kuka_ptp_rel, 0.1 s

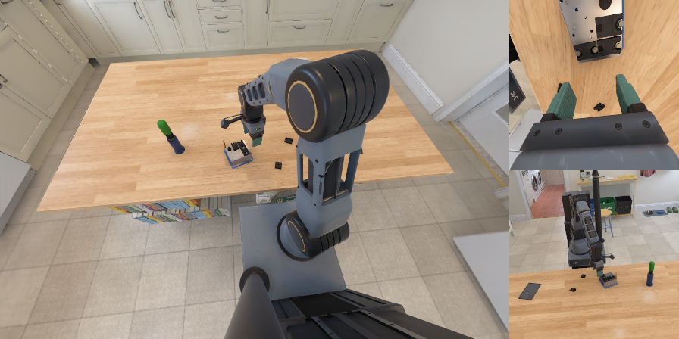R joints -17 18 114 1 50 87, 440 119 112, -3 0 -100, 94 33 -3, 66. Torso joints 405. Base. Camera 4 159 654, 47 -5 -88, -11 -99 0

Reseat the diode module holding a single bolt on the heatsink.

PTP_REL {A1 -2.48, A2 1.92, A3 -1.69, A4 -0.33, A5 -0.48, A6 2.64}
